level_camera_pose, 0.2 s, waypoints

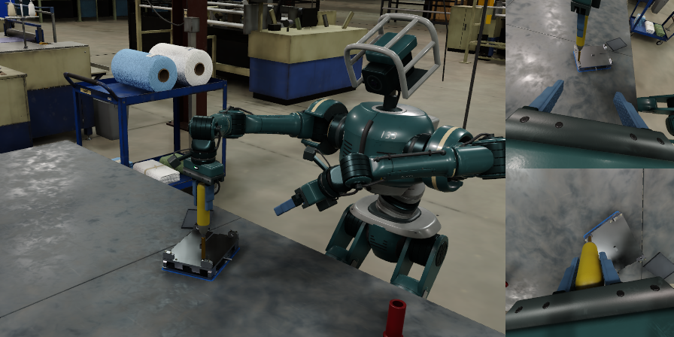R -113 585 1318, 0 100 0, -72 0 69, 34. L 114 520 1182, -57 63 53, 69 0 73, 90. Base. Camera 816, 1 34 94, 100 -3 0
R472646580500600500428500569034 L529630546443563553569500573090 B500500500

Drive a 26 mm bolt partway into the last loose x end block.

R472646580500600500428500569000 L529630546443563553568500573090
